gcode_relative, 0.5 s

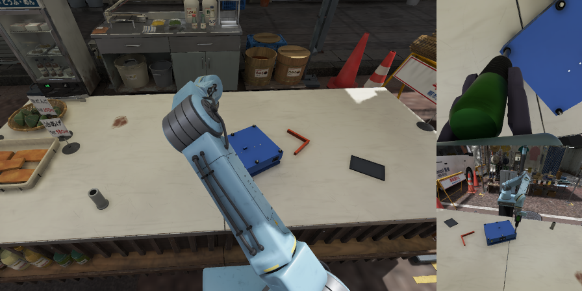R 720 170 244, 34 -4 -94, -5 -100 2, 30. Base. Camera 19 181 801, 69 -4 -72, -6 -100 0

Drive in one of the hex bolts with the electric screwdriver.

G91 G1 X0.1 Y-0.2 Z0.2 A0.0 B0.0 C0.0 S0.4
